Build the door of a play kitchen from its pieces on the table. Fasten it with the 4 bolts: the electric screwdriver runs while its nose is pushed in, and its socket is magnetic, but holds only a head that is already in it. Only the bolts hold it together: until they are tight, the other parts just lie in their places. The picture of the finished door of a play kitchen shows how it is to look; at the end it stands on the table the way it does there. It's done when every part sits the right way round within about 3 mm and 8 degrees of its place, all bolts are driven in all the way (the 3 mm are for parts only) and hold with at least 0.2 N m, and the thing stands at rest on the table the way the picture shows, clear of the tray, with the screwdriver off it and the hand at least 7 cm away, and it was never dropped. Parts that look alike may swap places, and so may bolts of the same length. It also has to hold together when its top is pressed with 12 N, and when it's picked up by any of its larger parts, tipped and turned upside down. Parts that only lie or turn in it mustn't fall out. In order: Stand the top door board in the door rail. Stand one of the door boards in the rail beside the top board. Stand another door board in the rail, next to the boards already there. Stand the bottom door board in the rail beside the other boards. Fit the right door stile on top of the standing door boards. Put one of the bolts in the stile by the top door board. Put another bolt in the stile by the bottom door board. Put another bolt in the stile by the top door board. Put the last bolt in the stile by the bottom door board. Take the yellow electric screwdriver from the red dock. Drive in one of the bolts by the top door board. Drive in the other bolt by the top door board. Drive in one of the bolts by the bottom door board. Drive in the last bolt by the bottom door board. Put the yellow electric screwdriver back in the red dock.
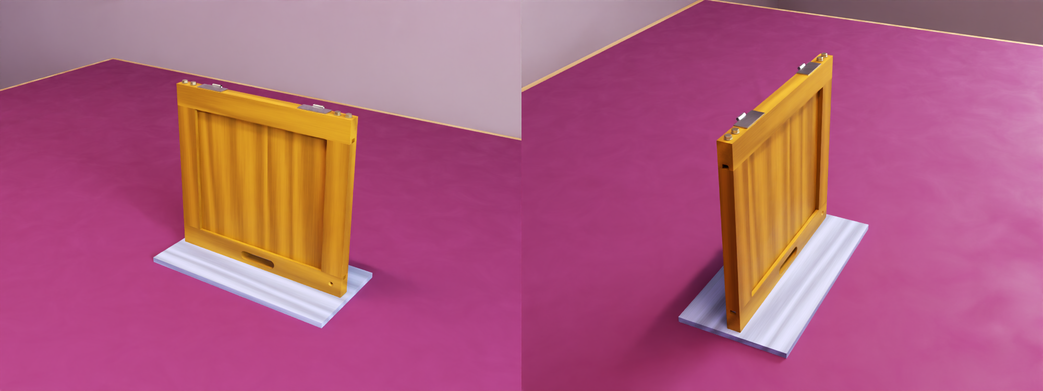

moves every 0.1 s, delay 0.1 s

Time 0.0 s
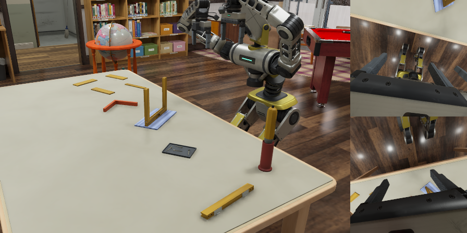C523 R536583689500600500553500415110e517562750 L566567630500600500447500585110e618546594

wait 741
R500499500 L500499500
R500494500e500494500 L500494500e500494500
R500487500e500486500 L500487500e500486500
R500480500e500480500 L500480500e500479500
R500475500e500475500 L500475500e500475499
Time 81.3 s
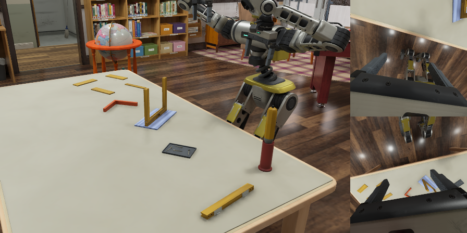C523 R536551689500600500553500415110e518530750 L588580590492599509445489583110e657554571

L510502488494502496500
L507501492496501497500
hold
hold
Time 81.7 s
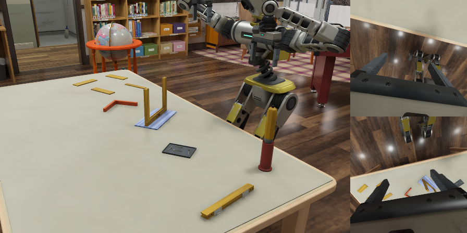C523 R536551689500600500553500415110e518530750 L593581585500600500447500585110e658555572

L500500500
hold
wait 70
R494505504499504501500e503498511
R486513510497511504500e507498526
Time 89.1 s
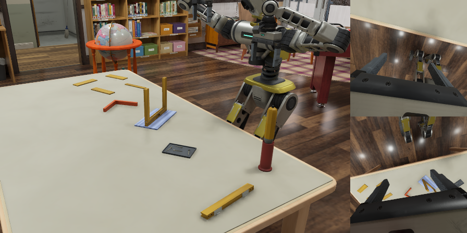C523 R535551689500600500553500415110e518530752 L593581585500600500447500585110e658555571

R478519516495517506500e510502536 Le498503499
R473523518494521507500
R470525518493523506500
R469527518492523506500
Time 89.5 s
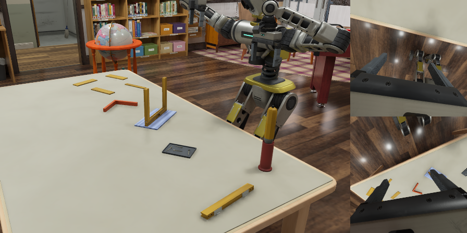C523 R525560695491599493528496404110e521535767 L593581585500600500447500585110e658556571

R468527518491523506500
R468526517491523506500
R468525517490523506500e510524528
R467524517490523505500
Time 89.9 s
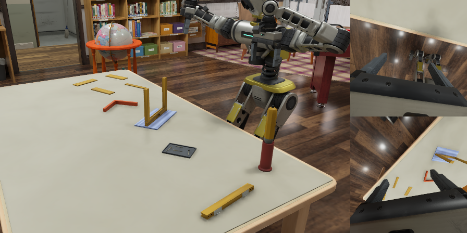C523 R511572703479597485495484401110e524546780 L593581585500600500447500585110e658555571

R468523517489521504500
R469524515489520504500
R476520512491516503500
R484512508494511502500
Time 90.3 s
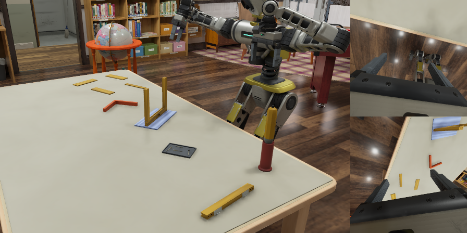C523 R498582710467592479466467412110e529556789 L593581585500600500447500585110e658555571

R491506504497506501500
R497502502499502501500
hold
hold
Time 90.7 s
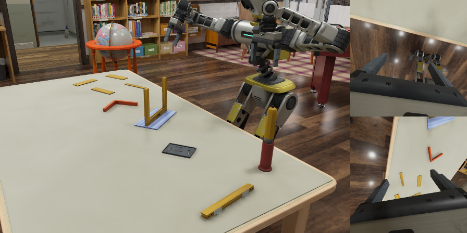C523 R495584711464591477460463416110e530558790 L593581585500600500447500585110e658555571

R500500500500500500500
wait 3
R500500501 L498500500 B499500494
R501500506500502500500 L494500501500501500500 B497500484
R502500514500503500500 L488500504500503500500 B494500472
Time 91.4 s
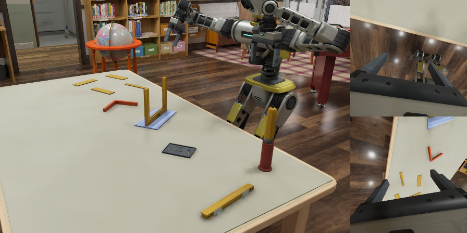C523 R495584713464591478459463417110e533559793 L591581585500600500448500586110e655555571

R503500520500504500500 L484500506500505500500 B491500461
R505500522500505500500 L482500507499505500500 B489501451
R506500520500505500500 L483500508499505500500 B487501442
R506500518500504500500 L484500507500504500500 B486501435
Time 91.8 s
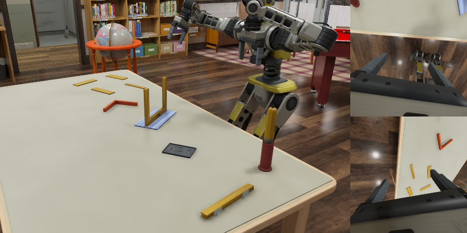C523 R504584739460591485444463426110e557563811 L574581595500600500466500594110e633553569

R506500517500504500500 L487500508500503500500 B485501429
R506500513500503500500 L490500507500503500500 B484501425
R506499509500503500500 L492500506500503500500 B483501422
R505499507 L495500505 B483501422
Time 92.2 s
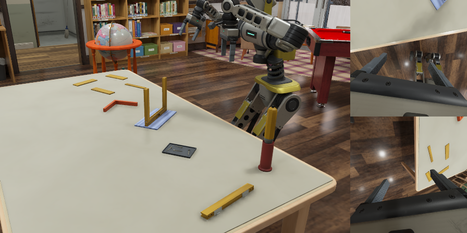C523 R523585768458590494428463441110e585566823 L557581611500600500489500599110e612551573

L497500503500501501500 B484501423
L499500500 B484501425
R498500498 L501500497 B485501429
R496500495500499500500 L504500495500498500500 B486501436
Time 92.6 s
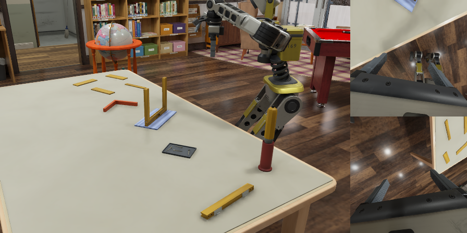C523 R553584796458590506415463463110e632567832 L543581636500600500517500599110e585551584

R492501493500498500500 L505500492500497500500 B488501444
R489500491500497499500 L506500489500497500500 B490501452
R487500490500496499500 L507500487500497500500 B492500462
R485500489500496500500 L507500485500496500500 B494500473
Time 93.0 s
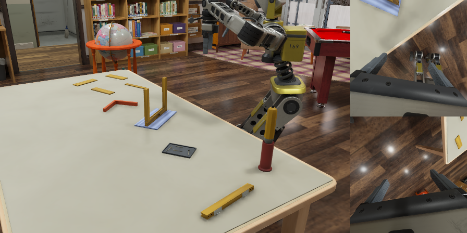C523 R571584805459591511411463474110e652564831 L541581647500600500529500596110e576552590

R483500488500496500500 L508500484500495500500 B497500484
R482500487501495500500 L509501482500495500500
R482500488500495500500 L508501483500496500500
R487500491500496500500 L507500488500497500500
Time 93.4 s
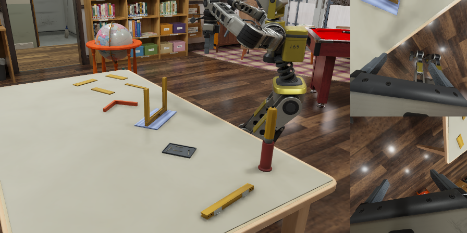C523 R570584803459591511411463473110e651561831 L543581645499600500527500596110e578554588

R493500495 L505499494500498500500
R498500498 L502500497
hold
L500500500
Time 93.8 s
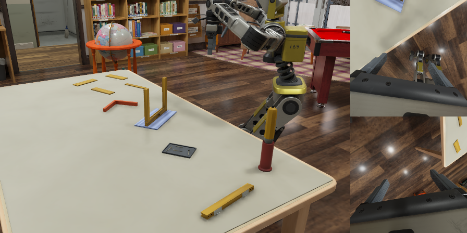C523 R566584800459591509412463469110e647559831 L545581641499600500523500597110e581556586

R500500500
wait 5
B502500500
B510500500
B525500499
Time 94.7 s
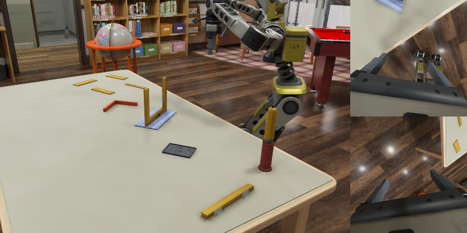C523 R566584800459591509412463469110e645559831 L545581641499600500524500597110e579556586

R499501501 L498501501 B540500498
B550500498
L498501501 B556500498
B557500498
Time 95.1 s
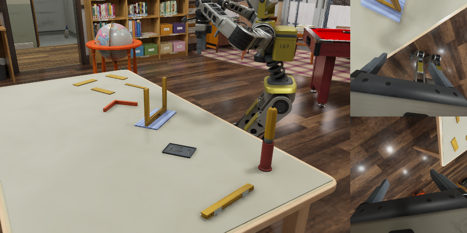C523 R552584804459591510412463470110e633559834 L530581645499600500524500597110e565556590

B554500498
B545500499
B532500499
L502499499 B517500499
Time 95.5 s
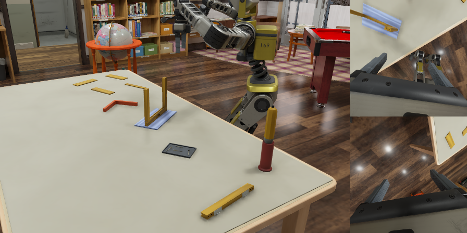C523 R528585811459591510412464470110e608559841 L505582652500600500524500597110e539556596

R501499499 L503499498 B506500502
R499499498 L504499497 B502500509
R493500494500498500500 L505499493500498500500 B505500519
R488500491500496500500 L506500489500496500500 B510500529
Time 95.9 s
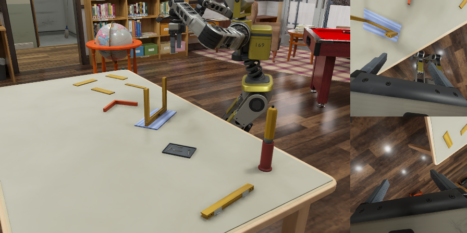C523 R524584810459591509412463469110e604558841 L503581651499600500524500597110e539556596

R485500489500496500500 L508501486500496500500 B514500538
R486500488500496500500 L509501487500496500500 B517501546
R488500487500496500500 L510500488500496500500 B519501554
R488500487500496500500 L510500488500496500500e515501495 B522501561
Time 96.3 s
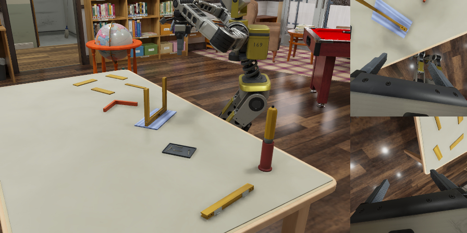C523 R500584795458591501420463453110e570555839 L510581635499600500504500600110e556559586

R490500488500497500500 L510500490500497500500 B524501567
R492500490500497500500 L509500493500497500500e514499498 B526502572
R494500490500497500500 L508501493500497499500 B527502577
R495500491 L510511495501498494500e508501500 B528502579
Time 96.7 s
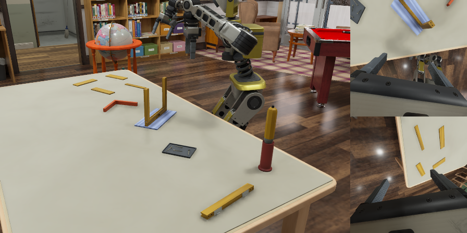C523 R475584772459591492432464436110e539553832 L520581618499600499482500598110e573559581

R497500493500498501500 L507513499 B528502581
R498500496 L502505501 B528502581
R500500498 B528502580
R501500500 B527502577
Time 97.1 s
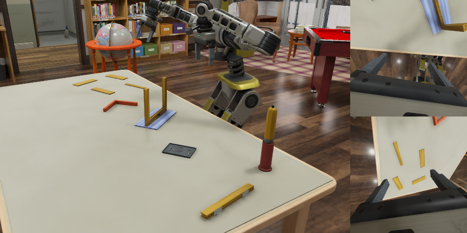C523 R448584733463591480454463419110e488551807 L537585601504600502454500589110e600560580

R501500502 L499499499 B526502574
R501499505500501500500 L498494498498500502500 B524502569
R501499508500502500500 L493488498497501505500 B522501564
R501500510500502500500 L490491500498502503500e493498498 B520501557
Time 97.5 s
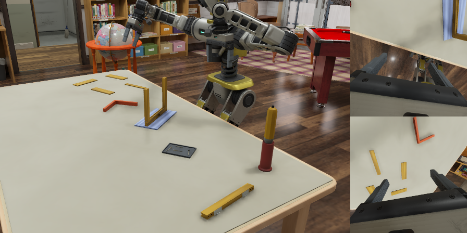C523 R437584705467591473470463412110e466552789 L550584591503600501438501578110e613559583

R500500512500503500500 L489497501499503501500 B518501550
R499500513500503500500 L488500500500503500500e488499494 B515501541
R499498515500504500500 L487500501500503500500 B511500532
R499500518500504500500 L485501501500504500500 B507500523
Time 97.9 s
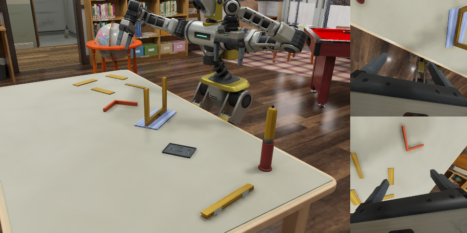C523 R431584684471591470481463409110e448555770 L557581584500600500429500570110e622558585

R498501519500504500500 L483500501500504500500e485497492 B504500514
R498500518500504500500 L483500500500504500500
R499500517500504500500 L485501500500504500500
R500500514500503500500 L488499501500503500500
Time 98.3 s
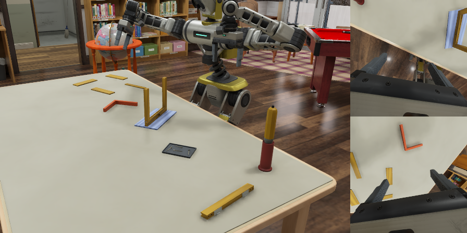C523 R430584687470591471479464409110e448558772 L552582583500600499431500572110e618556583

R500500508500502500500 L493499501
L497500500500501500500
hold
R500500500
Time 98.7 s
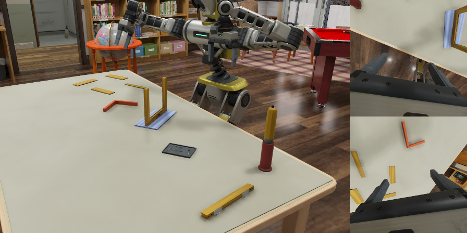C523 R430584690469591471476463410110e449559774 L550581584500600500432500574110e616555582

hold
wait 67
R500503502500500499493
R502514511501502497500
R503526520503504495490
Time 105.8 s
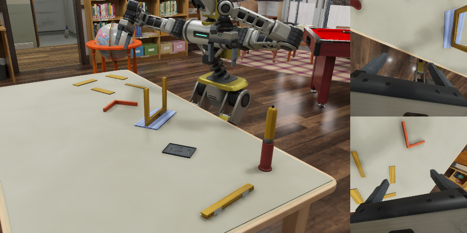C523 R430585690470591471476464410102e449559774 L550581583500600499433500574110e616555582

R504535526504505493500
R505540529505506492490
R505541532505507491500
R506540534505506491490
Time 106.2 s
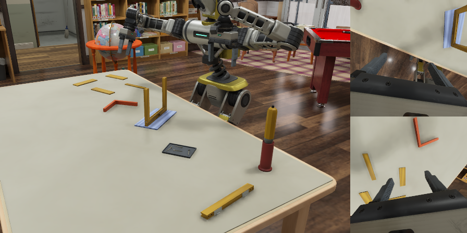C523 R432601702478595480465473410082e457567784 L550581584500600500433500574110e616555582

R507540535506506492500
R508540535506506492490
R507540535506507492500e521511515
R506538534506507492491
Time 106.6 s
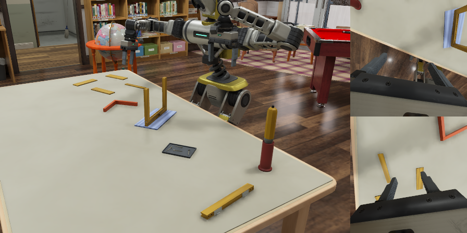C523 R435619717489599489454485413062e467572792 L550581584500600500433500574110e616555582

R506536531506506493500
R506532527505505494497
R505524521504504495500
R504516514503503497500
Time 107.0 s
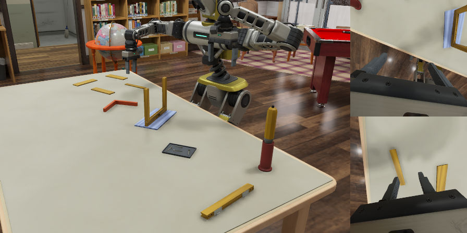C523 R437634730498600497445497416050e472572795 L550581584500600499433500574110e616556582

R502508507
hold
hold
hold
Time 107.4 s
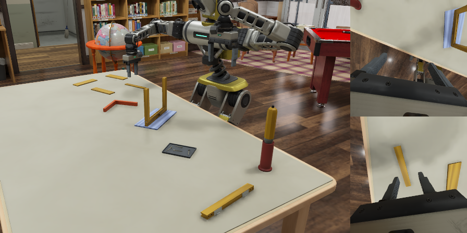C523 R438636733500600500444500417050e473572795 L550581584500600499433500574110e616556582

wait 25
R500504502500500500497
R501517507500500500507e504503502
R501529512500500500493 Le501498500
R500534512e502501501
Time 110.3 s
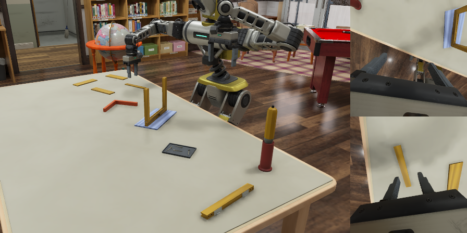C523 R438642735500600500444500417047e474572796 L550581584500600500433500574110e616556582

R500532509500500500500 Le501497500
R500525504e497504498
R500514502
R500507501
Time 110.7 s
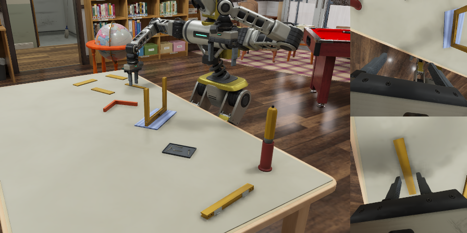C523 R438654738500600500444500417040e473573795 L550581584500600499433500574110e616556582

hold
hold
R500500500500500500460
hold
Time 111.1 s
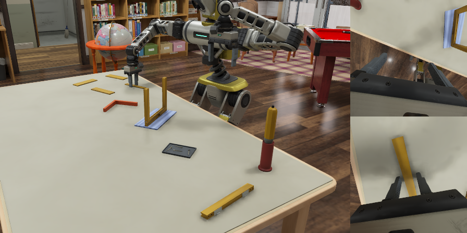C523 R438654738500600500444500417032e473572795 L550581584500600499433500574110e616556582

hold
hold
R500497500
R499487501
R499476501
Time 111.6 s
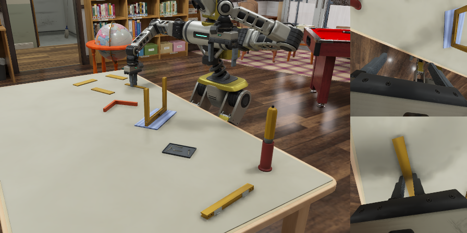C523 R438653738500600500444500417021e474572796 L550581584500600499433500574110e616556582

R500470500
R502470496500500499500e505504502
R506473488499501497500
R511477479498501494500
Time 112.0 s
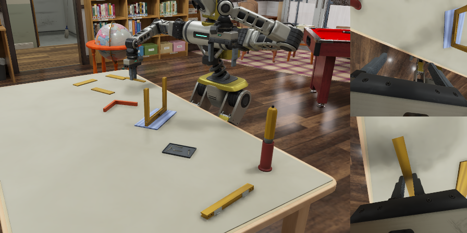C523 R438641737501600499443500417021e476574797 L550581584500600499433500574110e616556582

R517483469496502491500
R523488460494502489500
R528490455494503488500
R530489454494503488500
